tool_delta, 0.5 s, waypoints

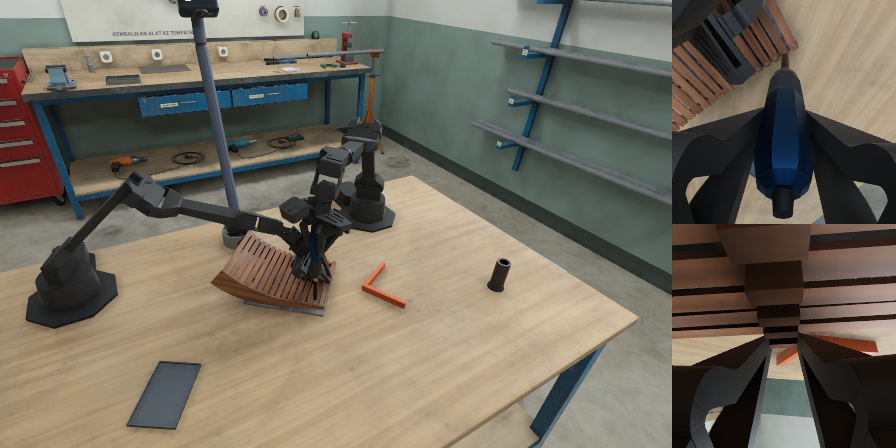R 4 700 806, 69 71 -13, 18 0 98, 17. L -28 540 716, -15 98 -15, 71 0 -70, 27. Camera 751, 2 54 84, 100 -4 0

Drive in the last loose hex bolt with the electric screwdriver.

R500500500500500500490 L500500500500500500490
